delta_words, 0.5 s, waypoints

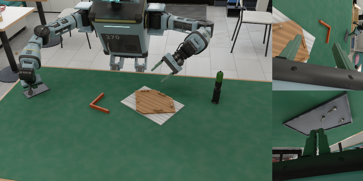R -670 946 1384, -17 80 58, -93 7 -37, 6. L 89 768 1199, -76 61 -19, -64 -67 38, 69. Base. Camera 1752, -2 59 81, 100 4 0

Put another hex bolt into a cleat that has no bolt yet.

R right 186 up 23 near 31 tipnear 9 ccw 12 tipright 25 close 6 L right 0 B500500500
